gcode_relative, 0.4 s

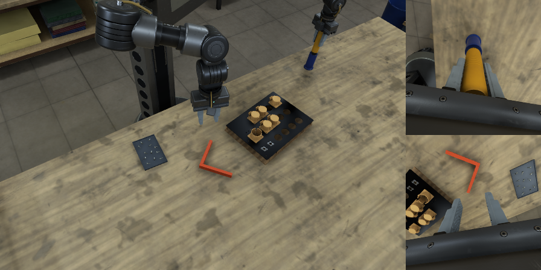R 510 -380 267, 0 0 -100, -64 -77 0, 41. L 597 405 159, 0 0 -100, 91 -42 0, 30. Base. Camera 863 -928 1047, -34 50 -80, 81 59 3

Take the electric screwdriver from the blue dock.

T2 G91 G1 X-0.2 Y-0.3 Z30.3 A0.0 B0.0 C0.0 S0.0
